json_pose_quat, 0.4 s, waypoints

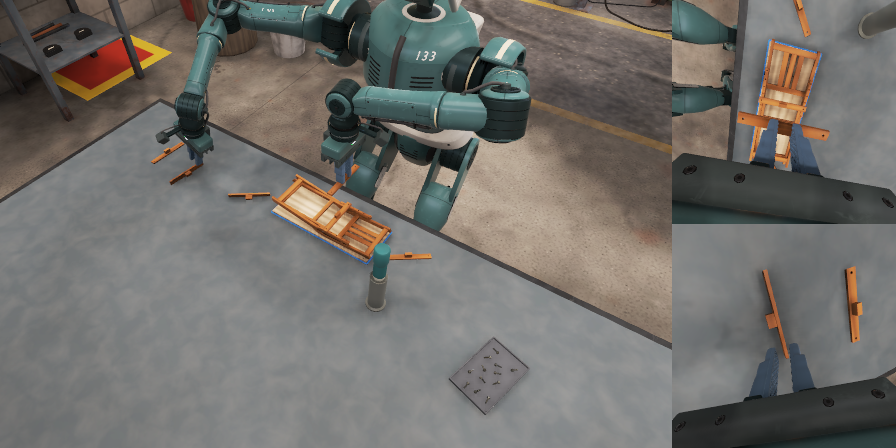R 431 -469 804, -3 -25 -97, -12 -96 25, 16. L 381 12 957, -1 0 -100, 100 0 -1, 17. Base. Camera 1041 441 1704, -54 -36 -76, -56 83 0
{"right": {"position": [0.431, -0.469, 0.804], "rotation": [0.125, 0.990, -0.061, -0.008], "gripper": 0.016}, "left": {"position": [0.381, 0.012, 0.957], "rotation": [0.004, -0.707, -0.707, 0.003], "gripper": 0.017}, "base": [0.000, 0.000, 0.000]}

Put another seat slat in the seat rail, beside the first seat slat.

{"left": {"position": [0.381, 0.012, 0.868], "rotation": [0.003, -0.707, -0.707, 0.003], "gripper": 0.012}}
